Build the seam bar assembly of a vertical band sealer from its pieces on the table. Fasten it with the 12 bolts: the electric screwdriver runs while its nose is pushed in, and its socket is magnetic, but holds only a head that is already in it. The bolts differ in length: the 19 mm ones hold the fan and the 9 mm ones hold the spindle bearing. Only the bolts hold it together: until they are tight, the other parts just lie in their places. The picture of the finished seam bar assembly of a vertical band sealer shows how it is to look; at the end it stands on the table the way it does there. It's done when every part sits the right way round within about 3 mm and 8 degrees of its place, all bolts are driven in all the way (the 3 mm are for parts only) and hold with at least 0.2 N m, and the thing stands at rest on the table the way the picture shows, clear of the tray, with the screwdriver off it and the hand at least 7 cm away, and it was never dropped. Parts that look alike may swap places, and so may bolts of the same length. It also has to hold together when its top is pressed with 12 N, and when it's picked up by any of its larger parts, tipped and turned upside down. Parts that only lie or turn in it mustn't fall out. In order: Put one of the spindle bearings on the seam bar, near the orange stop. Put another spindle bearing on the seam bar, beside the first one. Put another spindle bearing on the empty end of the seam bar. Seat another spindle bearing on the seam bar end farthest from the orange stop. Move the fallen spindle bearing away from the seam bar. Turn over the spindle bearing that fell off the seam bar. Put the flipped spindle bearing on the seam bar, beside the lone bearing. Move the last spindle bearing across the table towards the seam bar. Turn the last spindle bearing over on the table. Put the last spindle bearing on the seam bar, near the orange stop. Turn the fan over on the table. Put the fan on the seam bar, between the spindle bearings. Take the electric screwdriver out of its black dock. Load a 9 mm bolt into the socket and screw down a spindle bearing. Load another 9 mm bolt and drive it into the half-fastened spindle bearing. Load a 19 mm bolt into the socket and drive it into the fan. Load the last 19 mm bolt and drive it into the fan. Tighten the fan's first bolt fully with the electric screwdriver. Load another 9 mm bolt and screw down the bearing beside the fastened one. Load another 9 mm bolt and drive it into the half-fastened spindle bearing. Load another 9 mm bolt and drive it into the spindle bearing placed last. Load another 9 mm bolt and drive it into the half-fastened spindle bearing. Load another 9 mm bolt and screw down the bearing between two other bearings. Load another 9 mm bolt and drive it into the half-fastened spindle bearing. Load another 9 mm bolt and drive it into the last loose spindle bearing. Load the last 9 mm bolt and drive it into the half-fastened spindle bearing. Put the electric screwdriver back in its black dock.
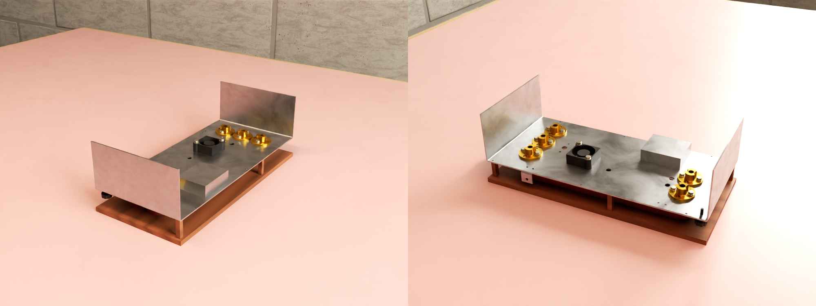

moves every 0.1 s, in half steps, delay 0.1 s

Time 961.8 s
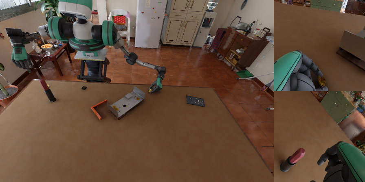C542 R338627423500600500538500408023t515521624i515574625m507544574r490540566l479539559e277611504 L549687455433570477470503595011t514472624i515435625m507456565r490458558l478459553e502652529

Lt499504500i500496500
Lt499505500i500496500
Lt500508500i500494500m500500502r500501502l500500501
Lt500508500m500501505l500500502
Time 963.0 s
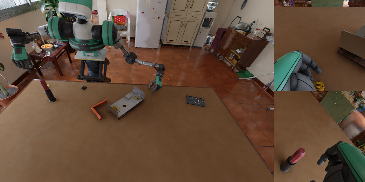C542 R338627423500600500538500408023t515521624i515574625m507544574r490540566l479539559e277611504 L549683455446582480471503596025t515482624i515426625m506457574r490459563l478459557e500653533

L494490498498512463500t500494500i500506500
L496496499497514465500t501494499i501505499m500500499r500500499l500500499
L496496499498514463500t501494499i501505499m500500497r500500497l500500498
L493496500498514463500l501500497
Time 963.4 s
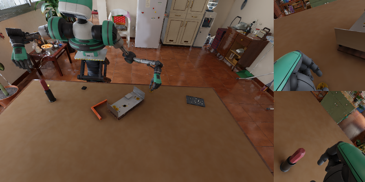C542 R338627423500600500538500408023t515521624i515574625m507544574r490540566l479539559e277611504 L549681455469594484478509597014t515474624i515433625m506457574r490460566l479461559e497654538

L493496500497516462500m500500497r500500497l501499497
L496496499495516463500t500497500i500502500m500500497r500500497
L496498499497514465500i500502500m500500497l500499498
L496500499497514465500t500497499i500503499m500500497r500499498
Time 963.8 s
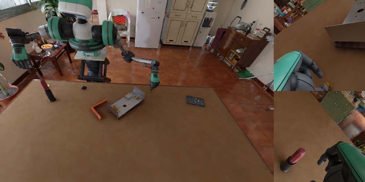C542 R338627423500600500538500408023t515521624i515574625m507544574r490540566l479539559e277611504 L549681455492598484492515599007t516469624i516438625m506456570r490460562l479460555e494655543

L494500501497514462500t500497499i500503499l500499499
L494500501497514462500
L494498501498514463500r499499499
L494500501497514465500m500499499
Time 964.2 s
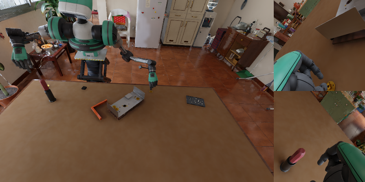C542 R338627423500600500538500408023t515521624i515574625m507544574r490540566l479539559e277611504 L549680455517597482505517598002t516465623i516441624m507456567r490459560l479459554e490655548

L494502501495516463500
L495504504495516463500
L495502504498514463500
L495502504498514463500
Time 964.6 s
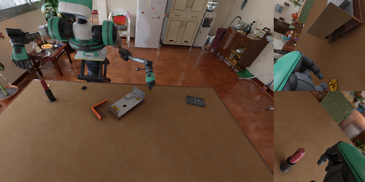C542 R338627423500600500538500408023t515521624i515574625m507544574r490540566l479539559e277611504 L548680455539589477520516597002t516465623i516441624m507455566r490458559l479459554e485656552

L494502501497514462500
L496504502497514462500
L495504504495514463500
L495504504497514465500
